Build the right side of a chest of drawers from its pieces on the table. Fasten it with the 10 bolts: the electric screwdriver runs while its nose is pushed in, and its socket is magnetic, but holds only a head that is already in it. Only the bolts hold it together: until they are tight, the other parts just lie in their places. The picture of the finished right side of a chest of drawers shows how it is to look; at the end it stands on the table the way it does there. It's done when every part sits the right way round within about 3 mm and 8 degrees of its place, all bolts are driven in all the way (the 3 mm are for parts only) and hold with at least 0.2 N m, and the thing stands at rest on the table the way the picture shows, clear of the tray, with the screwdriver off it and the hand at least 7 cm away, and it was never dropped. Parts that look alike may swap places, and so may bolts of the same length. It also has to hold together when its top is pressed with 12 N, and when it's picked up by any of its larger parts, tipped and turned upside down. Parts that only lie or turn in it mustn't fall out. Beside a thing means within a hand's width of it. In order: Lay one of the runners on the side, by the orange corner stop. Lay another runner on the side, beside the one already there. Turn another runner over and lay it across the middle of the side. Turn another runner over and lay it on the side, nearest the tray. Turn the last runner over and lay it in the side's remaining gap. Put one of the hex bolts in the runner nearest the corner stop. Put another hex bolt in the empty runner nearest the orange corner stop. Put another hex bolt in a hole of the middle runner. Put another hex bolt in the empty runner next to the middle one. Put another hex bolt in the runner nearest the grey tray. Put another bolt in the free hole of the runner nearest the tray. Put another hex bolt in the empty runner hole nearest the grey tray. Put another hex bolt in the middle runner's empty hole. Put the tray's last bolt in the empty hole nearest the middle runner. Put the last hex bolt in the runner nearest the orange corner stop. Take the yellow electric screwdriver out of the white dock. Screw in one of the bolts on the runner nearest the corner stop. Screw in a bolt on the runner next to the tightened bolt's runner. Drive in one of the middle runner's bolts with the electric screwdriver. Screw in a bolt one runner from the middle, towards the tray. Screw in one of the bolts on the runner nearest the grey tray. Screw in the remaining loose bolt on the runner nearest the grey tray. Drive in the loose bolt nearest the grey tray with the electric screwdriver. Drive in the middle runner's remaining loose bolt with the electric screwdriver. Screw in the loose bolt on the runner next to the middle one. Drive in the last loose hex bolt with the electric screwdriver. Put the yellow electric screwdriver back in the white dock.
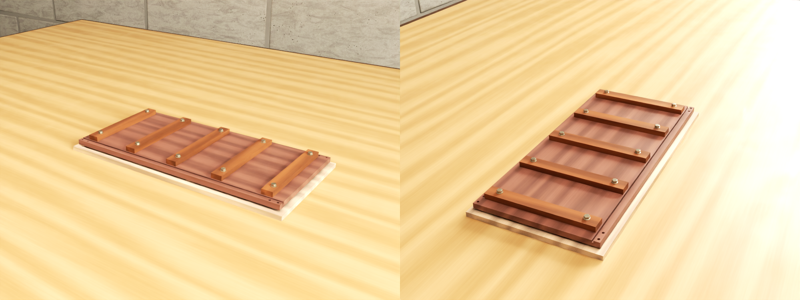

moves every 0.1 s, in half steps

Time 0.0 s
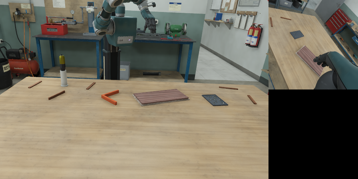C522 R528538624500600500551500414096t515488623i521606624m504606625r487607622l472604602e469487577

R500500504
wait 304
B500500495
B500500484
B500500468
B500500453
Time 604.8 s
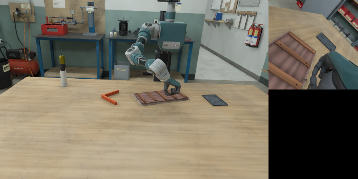C522 R558619523506600503592494540000t518538606i519556607m507543572r490540564l479539558e504573583

R504510500500452500500r500500502l500500502
R504514502500462500500l500500501
R502512502498476500500
R502506502
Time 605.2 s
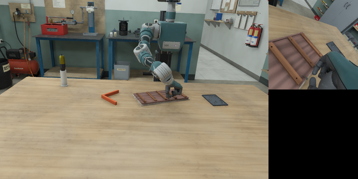C522 R559622522505600504578493563000t517536606i518558608m507543574r490540566l479539560e516569579

hold
R502500504500500502500
hold
hold
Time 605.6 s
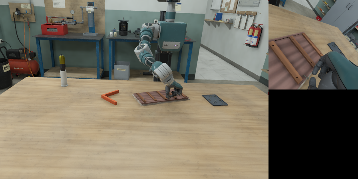C522 R559622522505600504577494564000t517536606i518558608m507543574r490540566l479539560e517568578

hold
hold
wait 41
R498502506
R493512511
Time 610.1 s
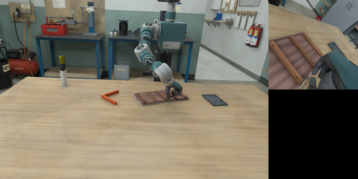C522 R558622523505600504577494564000t517536606i518558608m507543574r490540566l479539560e517568578

R491516513
R495510510
hold
hold
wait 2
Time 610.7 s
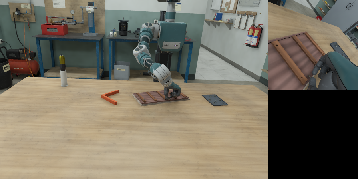C522 R557624524505600504577494564000t517536606i518558608m507543574r490540566l479539560e515571580

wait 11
R502502504
R502504504498498500500
R502508504
R500506504
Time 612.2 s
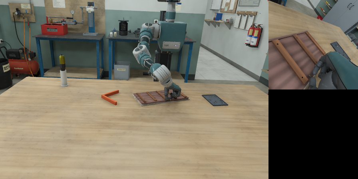C522 R557626524505600503576494564000t517536606i518558608m507543574r490540566l479539560e515571580

R500506504
R500506504
R502506504
R502506504
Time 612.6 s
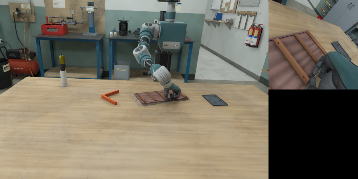C522 R557627524505600503576494564000t517536606i518558608m507543574r490540566l479539560e515571580

R500498504
hold
R500498502
hold
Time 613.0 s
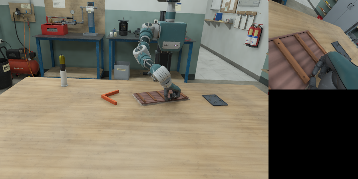C522 R557627524505600504576494564000t517536606i518558608m507543574r490540566l479539560e515572580

hold
hold
Rt500504500i501495500
hold
Rt500504500
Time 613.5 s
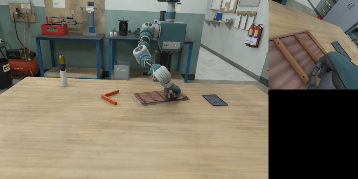C522 R557627524505600503576494564000t517539606i519554608m507543574r490540566l479539560e515571580

Rt500503500i500496500
Rt500499500i500499500
Rt500501499i500498499m500500498r500500498l500500499
Ri500498498m500500497r500500497l500500498
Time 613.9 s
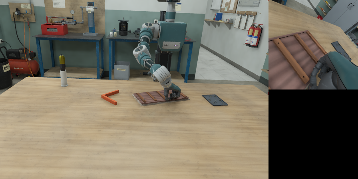C522 R557627524505600503576494564000t517540606i519552608m507543574r490540565l479539559e515571580

Rt500502499l500500497
Rm500500497r500500497
Rm500500497l500501498
Rr500501498l500501498
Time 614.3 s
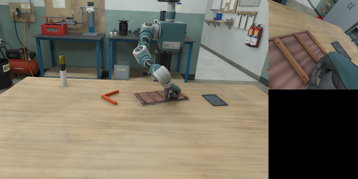C522 R557627524505600503576494564000t517541606i519551607m507543570r490540562l479540556e515571580

Rm500500498
Ri500499500r500501499
hold
hold
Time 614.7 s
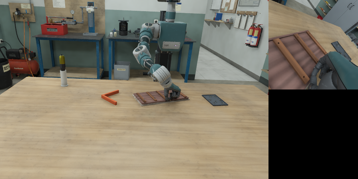C522 R557627524505600503576494564000t517541606i519551607m507543568r490542561l479540555e515571580

hold
Ri500499500
hold
hold
